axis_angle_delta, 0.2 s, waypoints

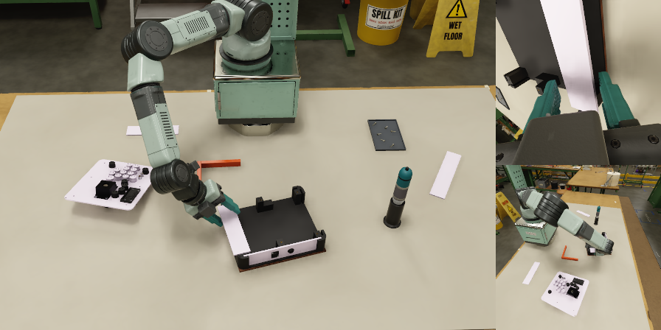R 478 -93 65, -15 57 -81, 20 -78 -59, 49. Camera 1419 -57 1168, -71 2 -70, 2 100 0

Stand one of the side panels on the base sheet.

position: 0.1 -0.3 -0.3; rotation: 0.97 0.25 0.00 25.1; gripper: 3.5
